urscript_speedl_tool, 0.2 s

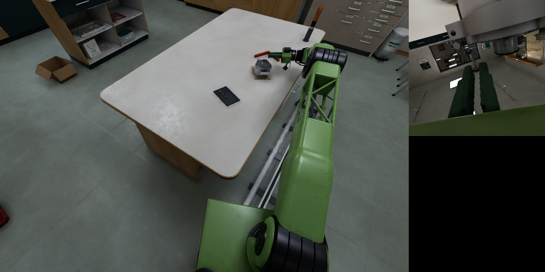R 417 620 1089, -96 12 26, -26 0 -97, 10. Base. Head 10 55. Camera 724, 0 82 57, 100 0 0

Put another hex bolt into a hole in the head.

speedl(in_tool([0.010, -0.002, 0.007, 0.00, 0.00, 0.00]), a=5)
rq_move(254)
set_base([0.000, 0.000, 0.00])
set_head([0.00, 0.00])
